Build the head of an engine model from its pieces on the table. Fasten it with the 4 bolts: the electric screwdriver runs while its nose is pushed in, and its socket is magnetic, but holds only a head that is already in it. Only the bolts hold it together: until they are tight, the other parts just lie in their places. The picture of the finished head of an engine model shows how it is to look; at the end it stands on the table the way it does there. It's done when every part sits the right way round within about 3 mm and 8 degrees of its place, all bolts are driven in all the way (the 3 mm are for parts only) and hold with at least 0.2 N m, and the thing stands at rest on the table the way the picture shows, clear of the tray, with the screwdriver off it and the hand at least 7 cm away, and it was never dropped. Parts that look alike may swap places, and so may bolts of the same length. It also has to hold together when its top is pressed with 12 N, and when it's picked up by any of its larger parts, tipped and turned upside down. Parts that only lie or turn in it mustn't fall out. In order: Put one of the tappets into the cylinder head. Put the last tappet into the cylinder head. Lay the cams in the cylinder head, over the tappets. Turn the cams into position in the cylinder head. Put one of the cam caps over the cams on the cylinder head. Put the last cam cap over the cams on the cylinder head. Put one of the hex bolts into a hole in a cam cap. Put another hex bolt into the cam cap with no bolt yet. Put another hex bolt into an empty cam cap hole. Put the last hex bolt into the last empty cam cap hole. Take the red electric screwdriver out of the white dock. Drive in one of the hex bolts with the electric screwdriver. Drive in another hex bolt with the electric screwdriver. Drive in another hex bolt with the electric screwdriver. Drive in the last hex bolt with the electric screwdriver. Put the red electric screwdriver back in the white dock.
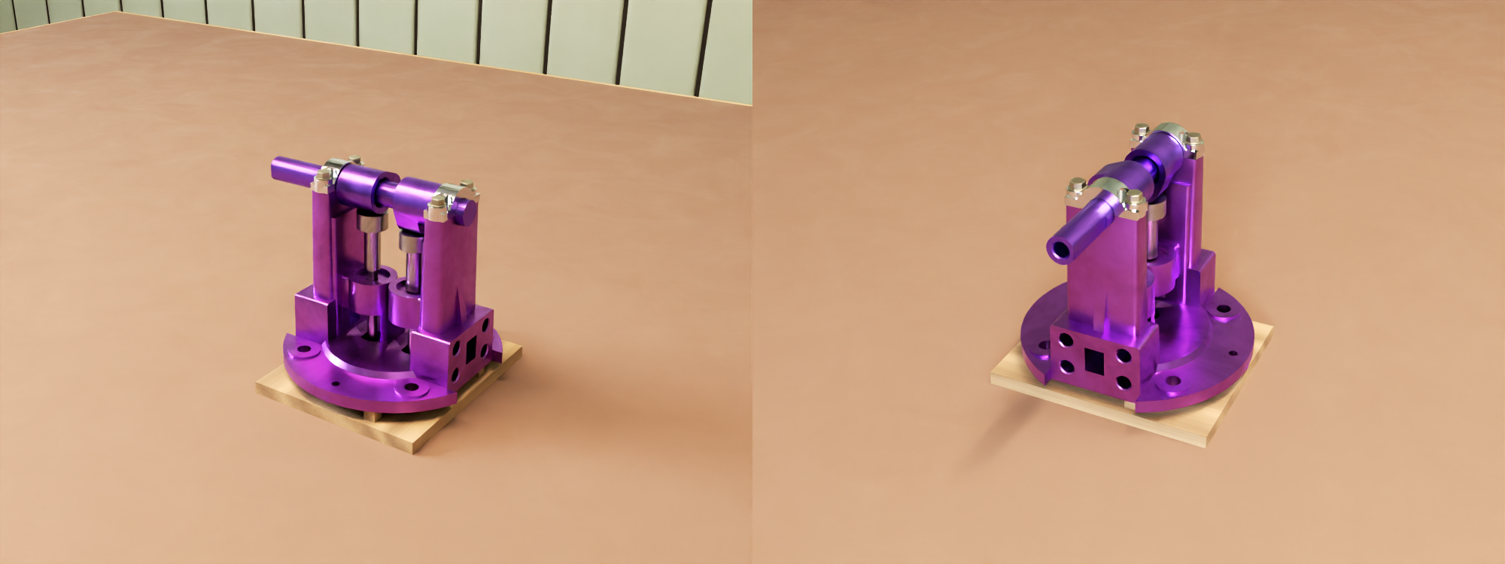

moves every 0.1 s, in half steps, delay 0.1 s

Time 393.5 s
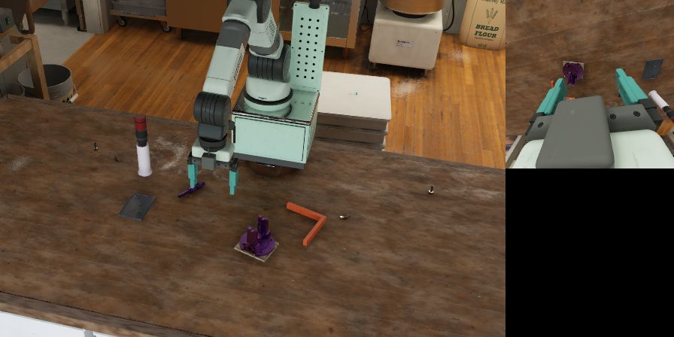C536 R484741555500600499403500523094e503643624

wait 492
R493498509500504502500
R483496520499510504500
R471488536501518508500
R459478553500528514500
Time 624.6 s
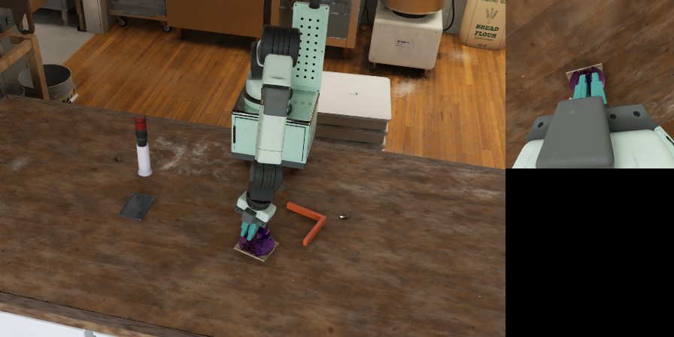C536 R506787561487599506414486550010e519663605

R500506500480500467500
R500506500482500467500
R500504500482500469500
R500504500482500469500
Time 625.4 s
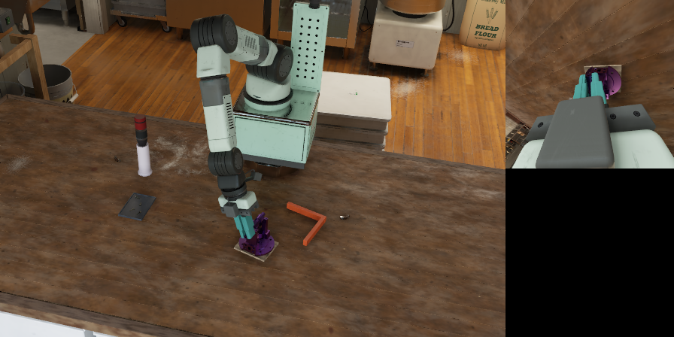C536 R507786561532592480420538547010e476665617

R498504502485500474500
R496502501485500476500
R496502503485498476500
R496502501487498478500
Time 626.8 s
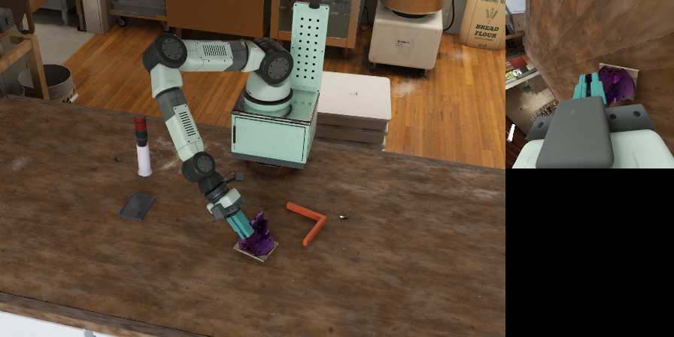C536 R507786561560571463439570537010e446688635

hold
hold
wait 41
R498504502500498500515
R498504502500498500512
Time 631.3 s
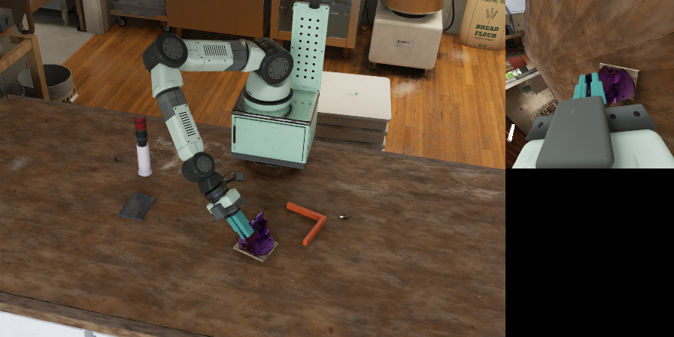C536 R507786561560571463439570537010e446688635

hold
hold
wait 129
R502498500
hold
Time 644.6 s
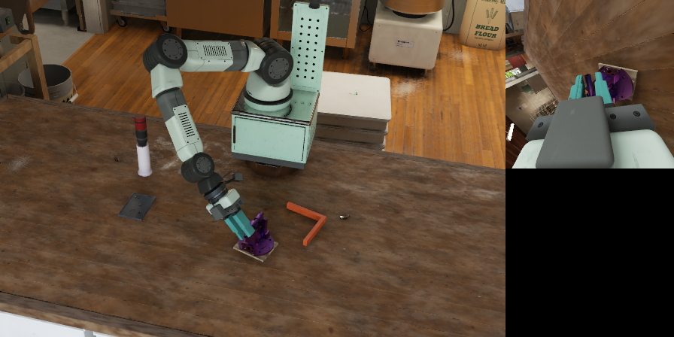C536 R507786561560571464439570536022e446688635

R502496498
hold
hold
hold
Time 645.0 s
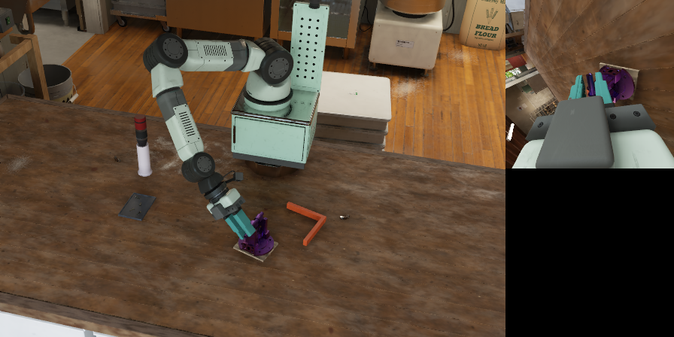C536 R507786561560571464439570536022e446687635

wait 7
R500500500500500500478
hold
hold
hold
hold
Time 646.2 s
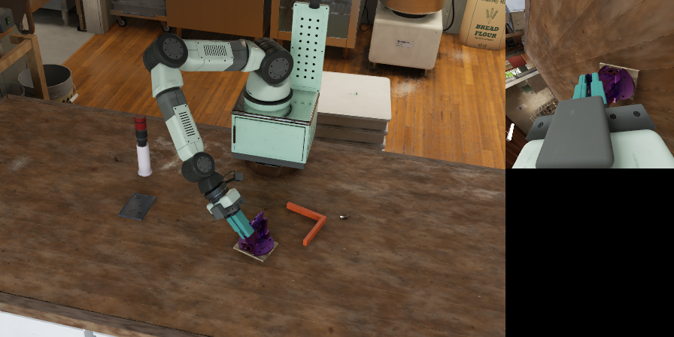C536 R507786561560571464439570536010e446687635

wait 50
R500500500498500502500
R500496500497502504500
R498494500497506506500
R498494500495508505500
R498492502495508507500
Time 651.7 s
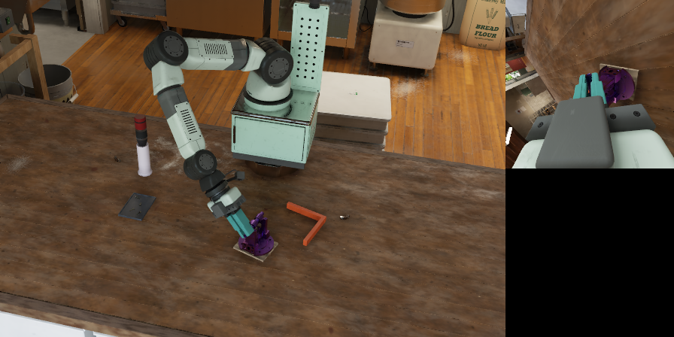C536 R507785561556572460438569537010e446685635

R498492500495508505500
R500494500496506503500
R500496500498504502500
R500496500500502502500
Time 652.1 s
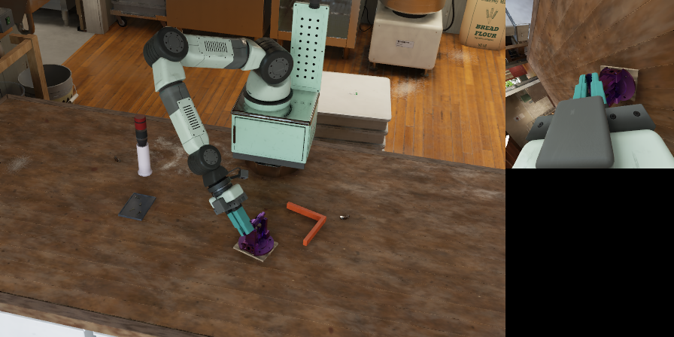C536 R507784561553573456437568537010e447683636

hold
hold
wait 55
R500502500
hold
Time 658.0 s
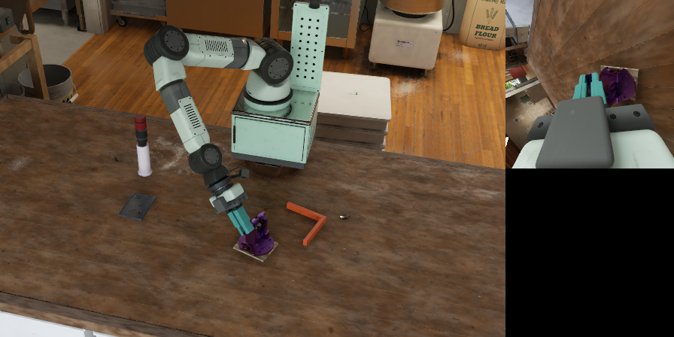C536 R507783561552573455437568538010e447683636

R500502500
R500502500
hold
R500504500
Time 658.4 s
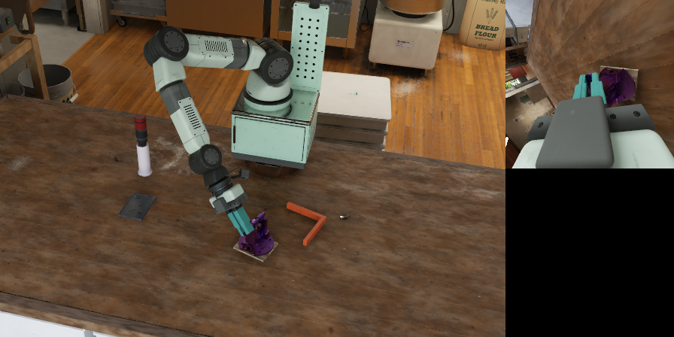C536 R507784561552573455437568538010e447683636

hold
R500504500
hold
R500504500
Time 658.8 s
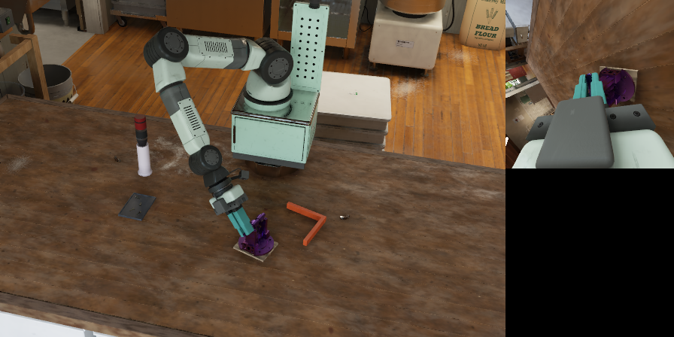C536 R507785561552573455437568538010e447684636

hold
R500504500
hold
R500502500
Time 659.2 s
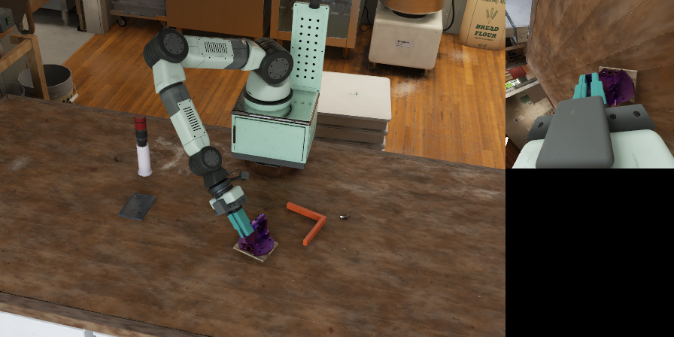C536 R507785561552573455437568538010e447684636

R500502500
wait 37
R500500500500500500514
R500502500498500500512
hold
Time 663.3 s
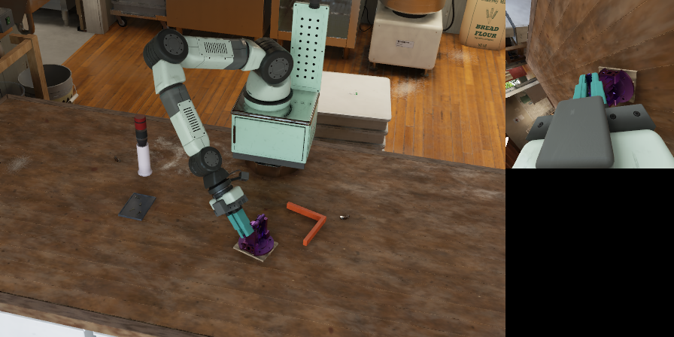C536 R507786561552573455437568538012e446685636

hold
hold
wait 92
R496492503
R489482509
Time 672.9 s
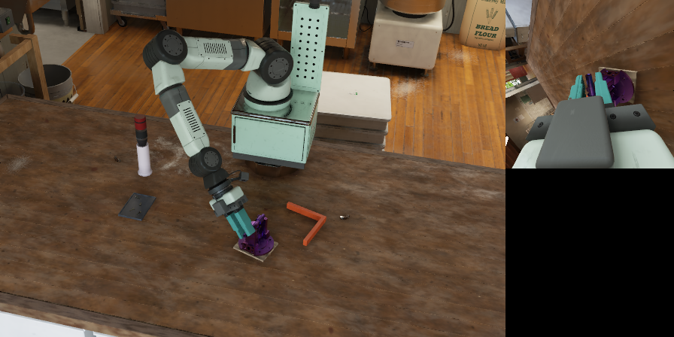C536 R507786561552573455437568537022e446685636

R490464513502498502500
R502446516506496503500
R529440528514490504500
R559444540523484507505
